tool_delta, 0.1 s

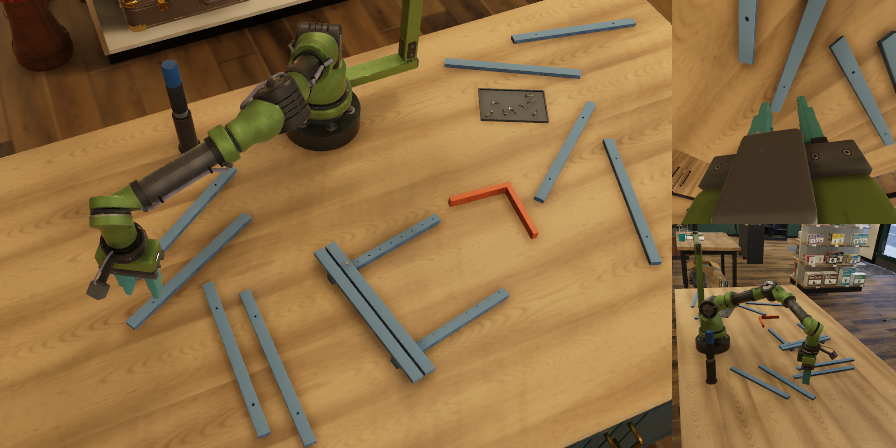R -342 1092 635, 0 100 0, 99 0 -14, 38. Camera 1171, 0 82 57, 100 1 0

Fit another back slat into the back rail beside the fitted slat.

R494504505500500532500
